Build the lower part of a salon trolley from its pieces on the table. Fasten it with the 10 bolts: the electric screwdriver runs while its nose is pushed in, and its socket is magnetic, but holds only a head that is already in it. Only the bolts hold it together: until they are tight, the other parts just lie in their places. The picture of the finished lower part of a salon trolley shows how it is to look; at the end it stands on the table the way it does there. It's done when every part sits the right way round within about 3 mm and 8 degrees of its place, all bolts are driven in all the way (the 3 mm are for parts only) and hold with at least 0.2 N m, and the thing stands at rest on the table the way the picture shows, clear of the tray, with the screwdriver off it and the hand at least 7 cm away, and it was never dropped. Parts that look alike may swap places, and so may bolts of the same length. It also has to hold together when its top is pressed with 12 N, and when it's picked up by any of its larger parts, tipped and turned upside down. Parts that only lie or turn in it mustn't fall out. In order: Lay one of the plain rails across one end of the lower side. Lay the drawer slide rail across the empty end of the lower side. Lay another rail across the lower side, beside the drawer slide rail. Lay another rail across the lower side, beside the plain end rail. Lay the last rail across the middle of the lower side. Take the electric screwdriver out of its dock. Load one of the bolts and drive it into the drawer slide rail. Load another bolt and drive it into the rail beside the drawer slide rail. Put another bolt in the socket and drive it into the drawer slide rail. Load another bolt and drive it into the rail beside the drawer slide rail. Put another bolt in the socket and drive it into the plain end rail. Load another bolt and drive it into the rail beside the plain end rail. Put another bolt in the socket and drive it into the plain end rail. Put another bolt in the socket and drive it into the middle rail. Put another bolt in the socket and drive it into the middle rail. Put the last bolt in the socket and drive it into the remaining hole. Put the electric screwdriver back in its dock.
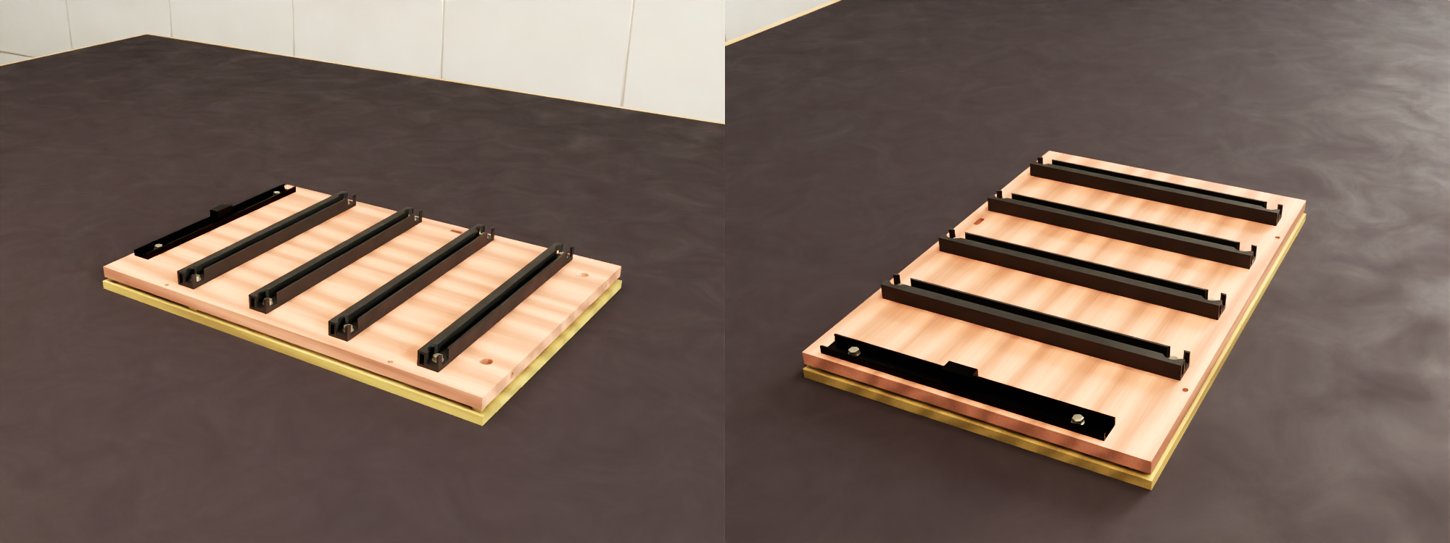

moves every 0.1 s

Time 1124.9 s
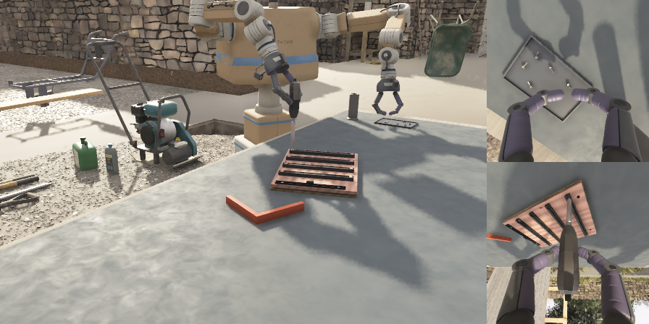C519 R539562576543582462566499575022t500481645i500520645e467501641 L647600685501598480400499490010t500514630i500487631e666505743

hold
hold
hold
hold
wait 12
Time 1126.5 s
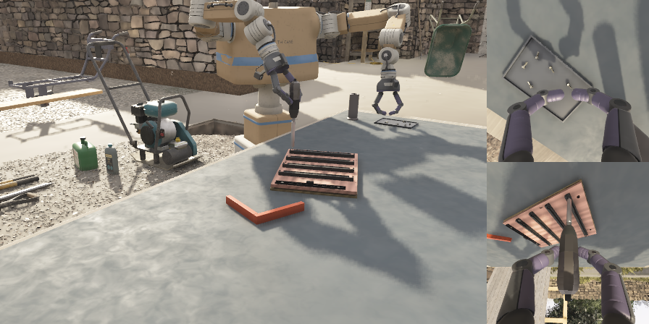C519 R539562576543582462566499575022t500481645i500520645e467501641 L647600685501598480400499490010t500514630i500487631e666505743

hold
hold
hold
hold
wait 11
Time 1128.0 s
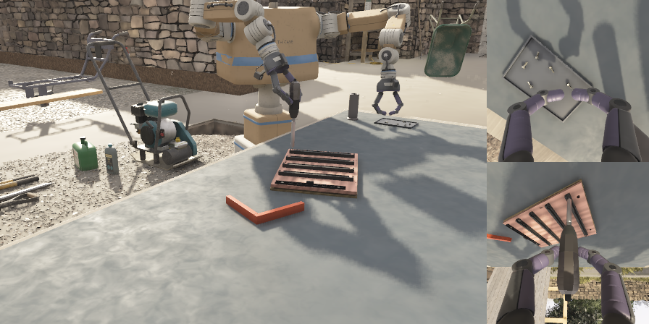C519 R539562576543582462566499575022t500481645i500520645e467501641 L647600685501598480400499490010t500514630i500487631e666505743

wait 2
R498498501
R498500501
R498502501
R499502502
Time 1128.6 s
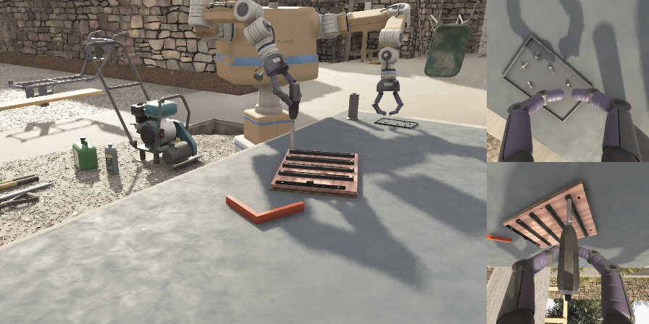C519 R539563576543582462566499575022t500481645i500520645e467501640 L647600685501598480400499490010t500514630i500487631e666505743

hold
hold
R499498501
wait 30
R499498502
R499499502
